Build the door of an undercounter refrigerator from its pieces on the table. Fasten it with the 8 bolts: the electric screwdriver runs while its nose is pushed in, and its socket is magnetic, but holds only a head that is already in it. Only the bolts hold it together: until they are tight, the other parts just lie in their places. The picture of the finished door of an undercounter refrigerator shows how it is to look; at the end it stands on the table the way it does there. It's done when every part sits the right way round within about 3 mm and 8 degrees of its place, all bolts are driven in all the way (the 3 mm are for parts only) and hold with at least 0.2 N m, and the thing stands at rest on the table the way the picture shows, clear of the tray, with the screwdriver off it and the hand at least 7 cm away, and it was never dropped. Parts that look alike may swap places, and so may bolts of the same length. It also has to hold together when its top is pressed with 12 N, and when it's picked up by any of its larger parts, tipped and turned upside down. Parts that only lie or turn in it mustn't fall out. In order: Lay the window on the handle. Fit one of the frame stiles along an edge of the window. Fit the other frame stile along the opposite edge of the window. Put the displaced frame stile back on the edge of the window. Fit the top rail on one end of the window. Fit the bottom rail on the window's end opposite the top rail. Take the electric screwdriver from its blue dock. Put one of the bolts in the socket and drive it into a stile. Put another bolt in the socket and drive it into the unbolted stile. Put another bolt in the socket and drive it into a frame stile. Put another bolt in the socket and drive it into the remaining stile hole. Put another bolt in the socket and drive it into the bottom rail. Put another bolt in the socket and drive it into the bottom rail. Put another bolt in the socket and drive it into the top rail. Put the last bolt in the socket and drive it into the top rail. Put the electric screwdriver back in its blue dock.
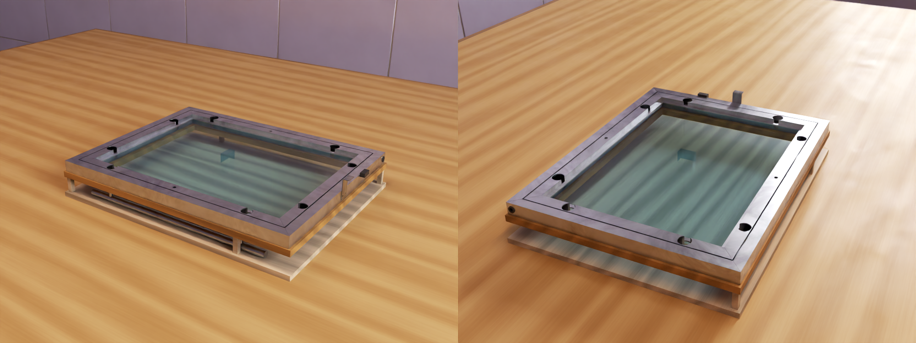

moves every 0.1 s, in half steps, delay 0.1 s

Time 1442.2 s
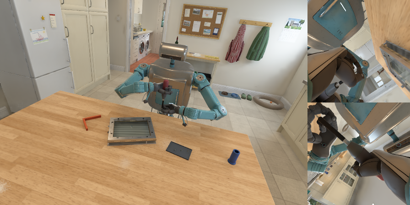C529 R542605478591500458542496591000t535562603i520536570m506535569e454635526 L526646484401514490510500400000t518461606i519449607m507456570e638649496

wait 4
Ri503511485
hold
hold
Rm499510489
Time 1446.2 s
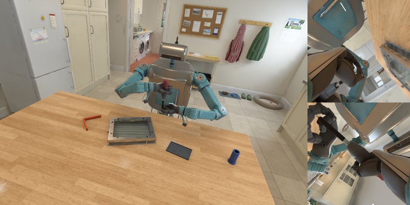C529 R542605478591500458542496591000t535562603i520536570m506535569e454635526 L526646484401514490510500400000t518461606i519449607m507456570e638649496

hold
hold
Rm499510489
hold
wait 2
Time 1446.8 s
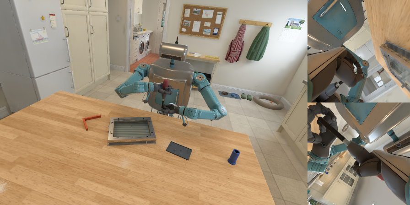C529 R542605478591500458542496591000t535562603i520536570m505535569e454635526 L526646484401514490510500400000t518461606i519449607m507456570e638649496

Ri503511485
Rm500510490
hold
Rm501510489
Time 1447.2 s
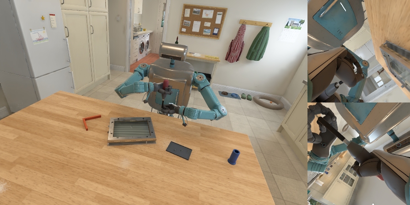C529 R542605478591500458542496591000t536562603i520535570m505535570e454635526 L526646484401514490510500400000t518461606i519449607m507456570e638649496

hold
hold
hold
Ri502511485
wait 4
Ri501511485
hold
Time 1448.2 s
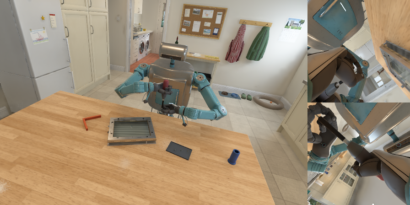C529 R542605478591500458542496591000t536562603i520535570m506535570e454635526 L526646484401514490510500400000t518461606i519449607m507456570e638649496

hold
R498498501 L500502500499500498500i500500499
R495496498 L501504497502498495500t500502500i500497500m499500502
R485496493501504502500 L505510496505496490500t500505501i499492501m499501503
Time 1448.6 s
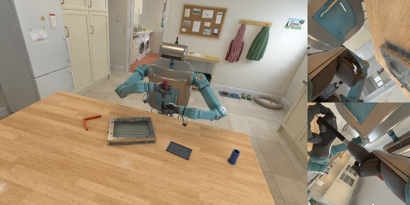C529 R542604478591500458542496591000t535562603i519536570m506535570e454634526 L526646483402516490510501401000t518461606i519448607m507456570e638649496

R467498486501508502500 L508516493509492484500t500506502i499491501m500501504
R449504478501514502500m500510489 L509522490513490478500t500504500m500500502
R432510469501518502500 L511526490516488473500t500502500m500499502e514474493
R421518463501520502500 L510530488517486470500
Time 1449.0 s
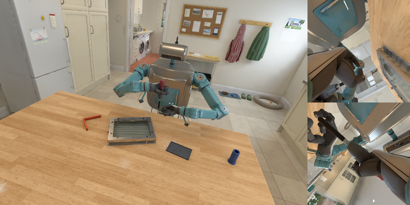C529 R529606472586500448551496586000t535562603i519536570m505535570e449634529 L529652481407534484519508402003t518466606i518439608m506456574e640646495

R416522460500522500500 L509528488517486470500
R415526458500524500500i502511486 L509530488517486470500
R413528459501524502500 L508530487516486469500
R411526460501524502500 L510532486516486469500
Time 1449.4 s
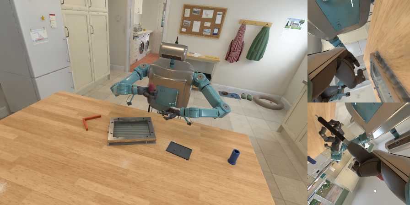C529 R513611464577500436564496577000t535562603i520536570m505535570e442636536 L531659478417553481531514406004t518466606i518439608m506456574e641641493

R410526458503524501500 L510530488517486470500
R412526457503524501500 L510528488518484472500e497476486
R413526455501524502500 L510524486518482472500
R413524455501524502500 L511520483516478473500
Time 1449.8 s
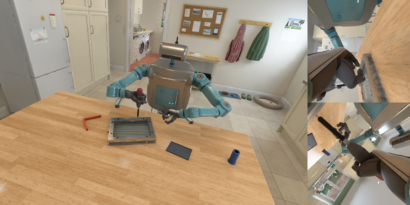C529 R494617454565500424576496565000t535562603i520536570m505535570e439636539 L534666475433571480545518412004t518466606i518439608m506456574e640636491

R410524458500526500500 L514516484515476476500
R412524462500526500500 L514510484513474478500
R412526462501524502500 L513508483514472480500
R415522458503524501500 L515508482514472480500
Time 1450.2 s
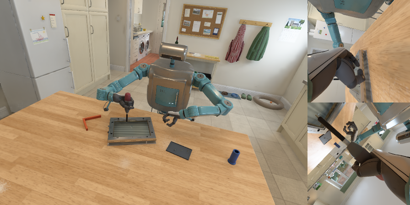C529 R474622445551499414586496551000t535562603i520536570m505535570e437635540 L538669472450583477564518425004t518466606i518439608m506456574e641632489

R417522458503524501500 L517508481513472478500
R424526459503522501500 L516508479513472478500
R434528464501520502500i503511485m500509489 L514510480513472478500
R452532473501516502500 L514508480512472479500
